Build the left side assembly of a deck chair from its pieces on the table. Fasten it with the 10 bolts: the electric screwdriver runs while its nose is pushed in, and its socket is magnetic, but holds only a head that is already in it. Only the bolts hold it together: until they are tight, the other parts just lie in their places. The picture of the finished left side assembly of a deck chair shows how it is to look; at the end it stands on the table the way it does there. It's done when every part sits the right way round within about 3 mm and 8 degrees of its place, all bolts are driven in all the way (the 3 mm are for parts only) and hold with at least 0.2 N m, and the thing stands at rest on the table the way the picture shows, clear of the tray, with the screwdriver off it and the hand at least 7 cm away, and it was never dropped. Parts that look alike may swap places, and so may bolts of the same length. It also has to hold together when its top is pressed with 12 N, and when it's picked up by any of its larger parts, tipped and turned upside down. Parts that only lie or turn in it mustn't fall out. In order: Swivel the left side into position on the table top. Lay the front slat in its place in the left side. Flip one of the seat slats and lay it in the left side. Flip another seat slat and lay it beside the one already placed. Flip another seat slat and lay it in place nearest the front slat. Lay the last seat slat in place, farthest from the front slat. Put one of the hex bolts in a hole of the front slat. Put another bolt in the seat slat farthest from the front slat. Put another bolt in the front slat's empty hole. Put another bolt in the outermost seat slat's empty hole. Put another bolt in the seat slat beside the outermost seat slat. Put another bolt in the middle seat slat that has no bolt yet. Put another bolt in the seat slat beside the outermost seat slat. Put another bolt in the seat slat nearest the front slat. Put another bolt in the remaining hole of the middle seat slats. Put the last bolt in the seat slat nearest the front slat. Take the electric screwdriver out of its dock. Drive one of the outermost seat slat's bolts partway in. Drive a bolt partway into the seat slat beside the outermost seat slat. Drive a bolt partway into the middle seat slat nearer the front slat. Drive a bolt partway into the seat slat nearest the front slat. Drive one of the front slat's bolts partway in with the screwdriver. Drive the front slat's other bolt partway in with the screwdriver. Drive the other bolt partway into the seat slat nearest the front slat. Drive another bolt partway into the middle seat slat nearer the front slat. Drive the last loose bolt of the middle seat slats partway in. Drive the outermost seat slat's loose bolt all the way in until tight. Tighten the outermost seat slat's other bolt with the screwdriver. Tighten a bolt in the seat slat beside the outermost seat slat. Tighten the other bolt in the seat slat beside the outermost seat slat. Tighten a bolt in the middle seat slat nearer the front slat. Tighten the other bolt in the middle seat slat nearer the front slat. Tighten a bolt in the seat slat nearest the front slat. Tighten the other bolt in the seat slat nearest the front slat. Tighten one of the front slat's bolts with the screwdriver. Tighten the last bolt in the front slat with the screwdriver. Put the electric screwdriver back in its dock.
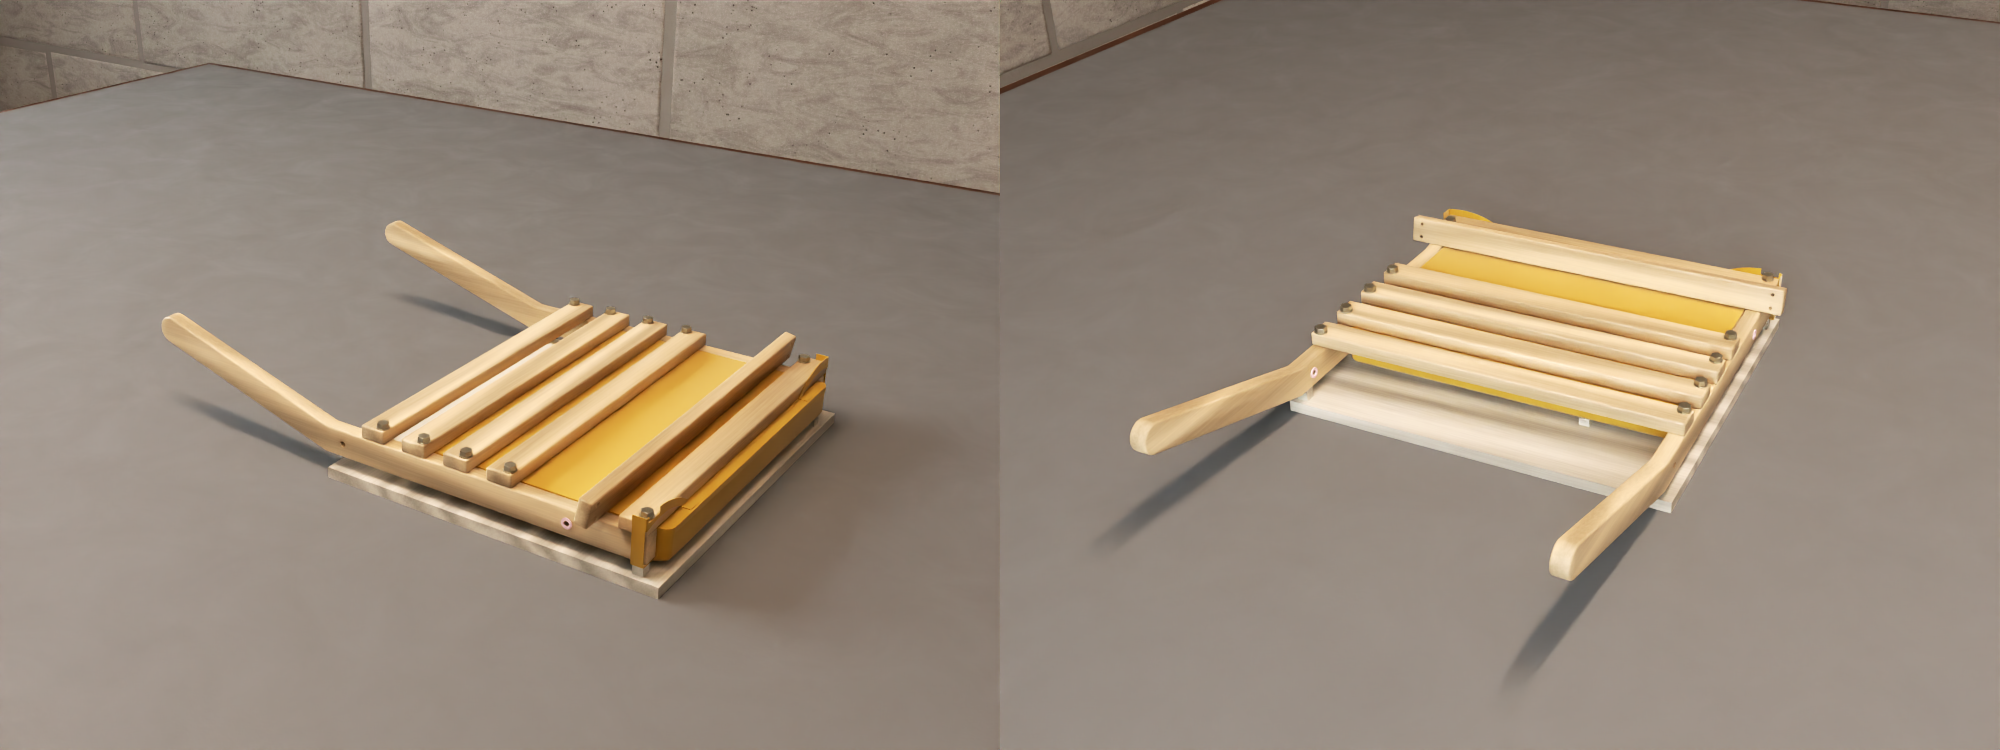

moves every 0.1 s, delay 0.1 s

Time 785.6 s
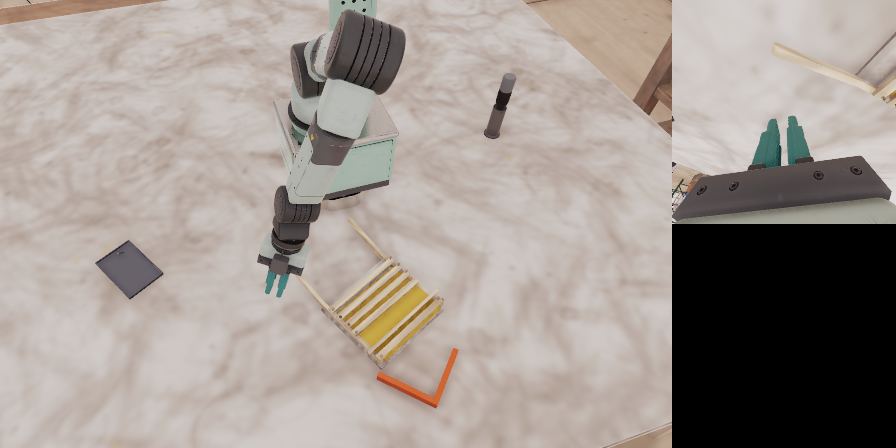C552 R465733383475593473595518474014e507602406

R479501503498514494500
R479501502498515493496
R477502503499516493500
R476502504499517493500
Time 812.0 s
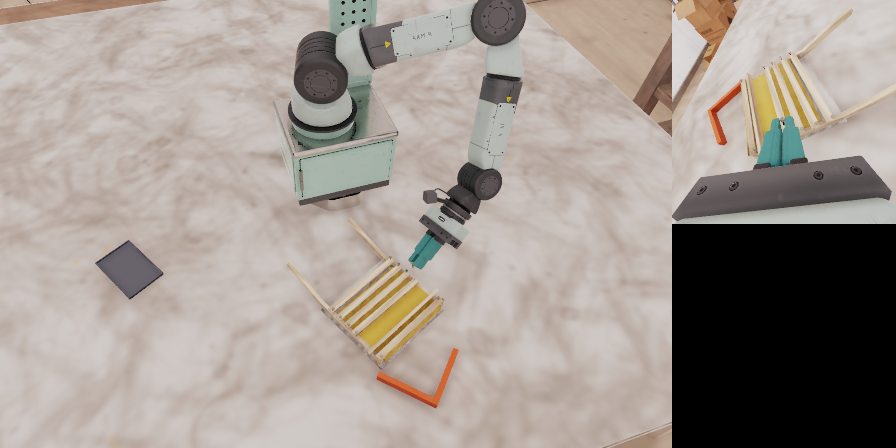C552 R546732400441560445443517580006e578625472

R513505506507491511500
R509514504505494508500
R505519503503497505500
R502512501
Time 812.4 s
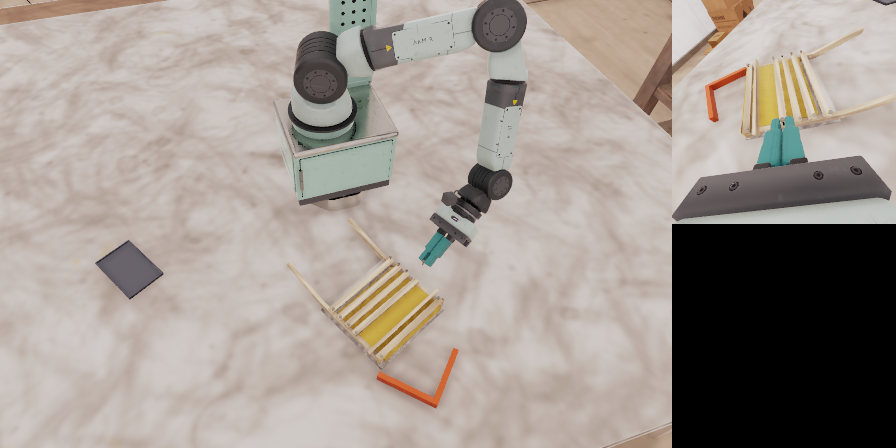C552 R551736403439556444432501574006e579631471

R500504500500499500500
R500500500
hold
hold
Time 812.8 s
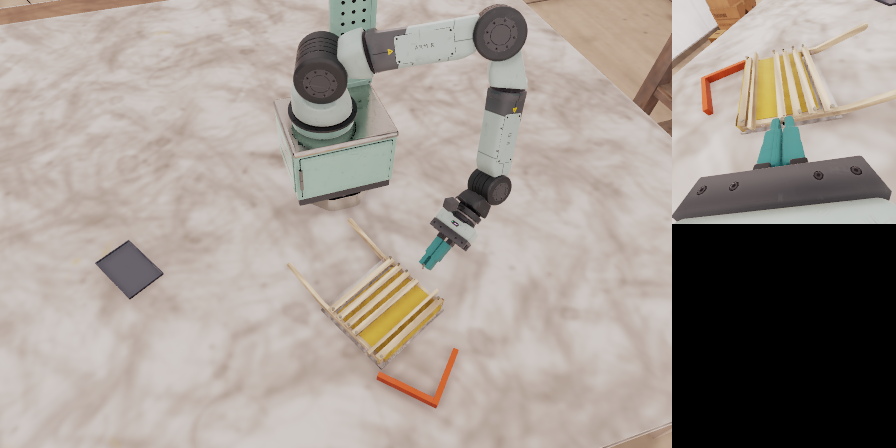C552 R551738403439556443432500573006e580632471

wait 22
R496501497
R489502490
R486503487
R490505491
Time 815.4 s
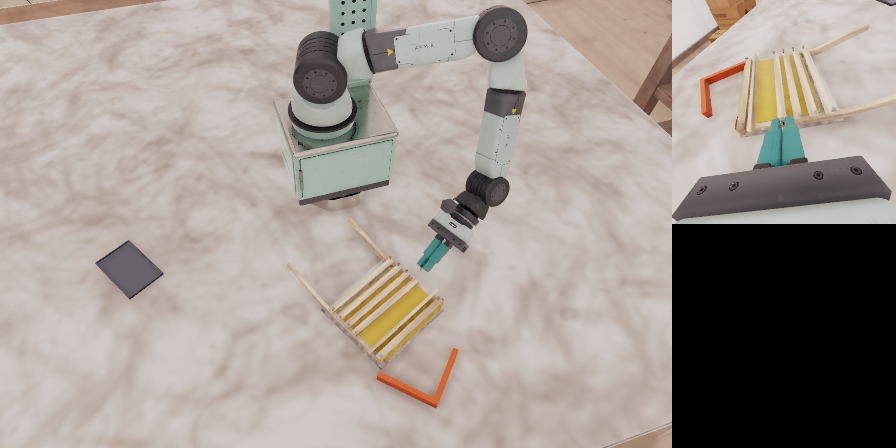C552 R549738401439556443432500573006e580632470

R494507495
R498507498
R500506499
R501504500
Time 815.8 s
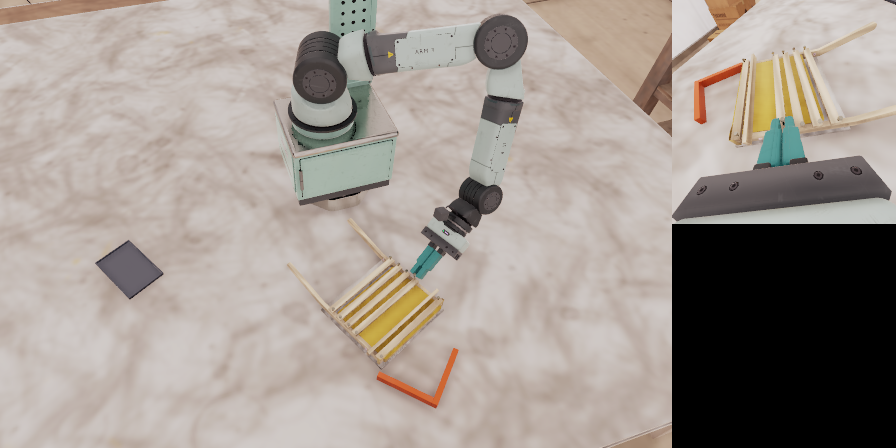C552 R546740398439556443432500573006e580635469

R501502501
R501502501
hold
R500502500
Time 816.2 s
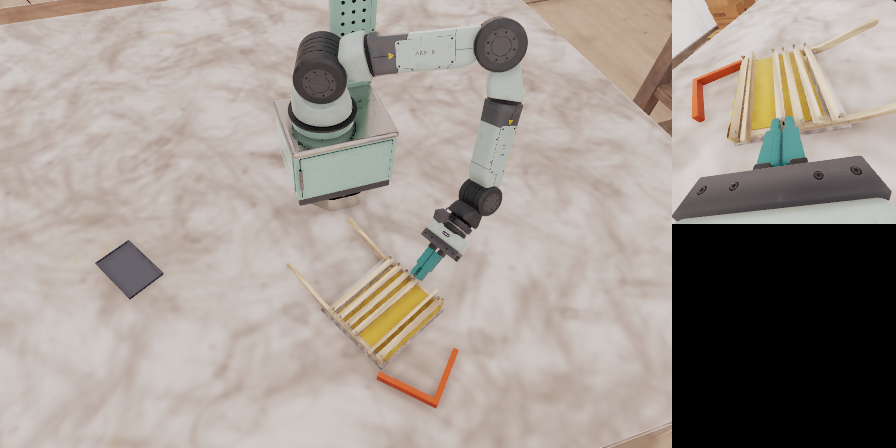C552 R546742398439556443432500573006e581636469

R500502500
hold
hold
hold
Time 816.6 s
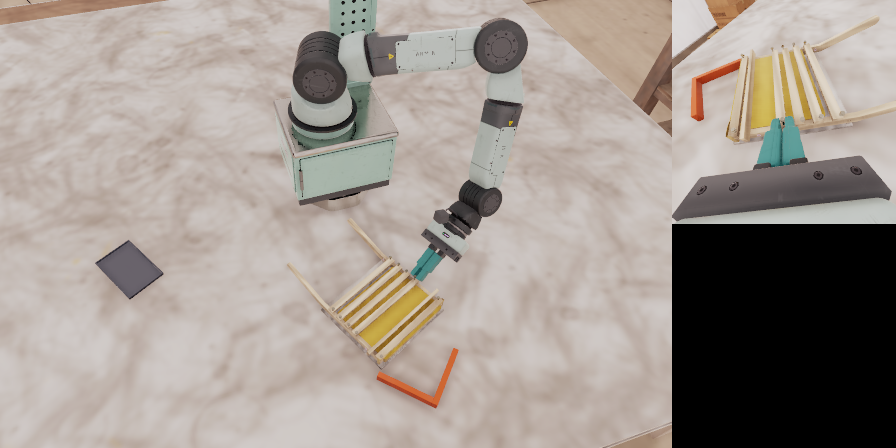C552 R546743398439556443432500573006e581637468

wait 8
R500500500500500500504
hold
hold
hold
hold
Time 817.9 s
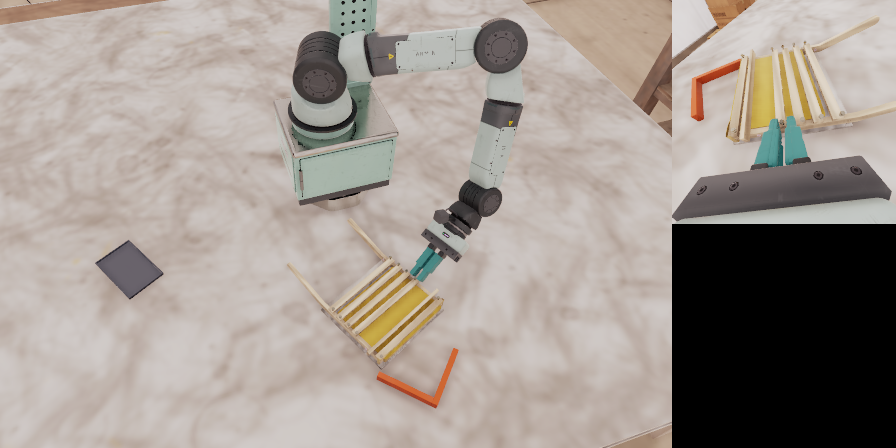C552 R546743398439556443432500573010e581637468

R501497501
R503493502500500500505
R503489502
R503486502
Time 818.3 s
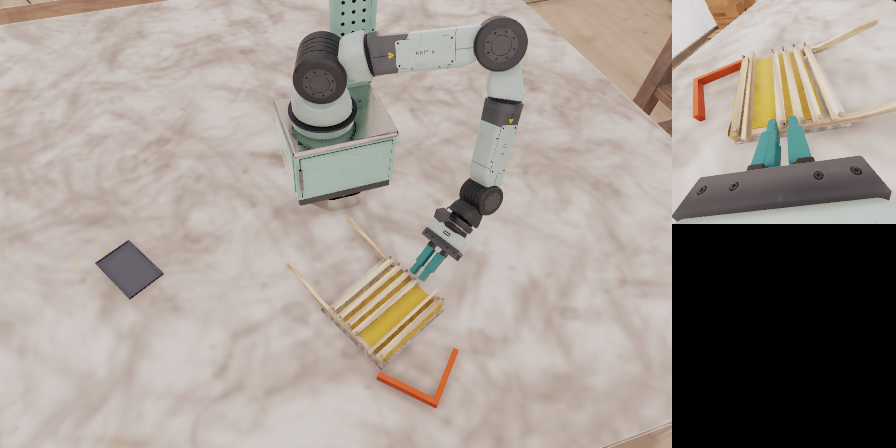C552 R547741399439556443432500573015e581635469

R502490502
hold
hold
hold
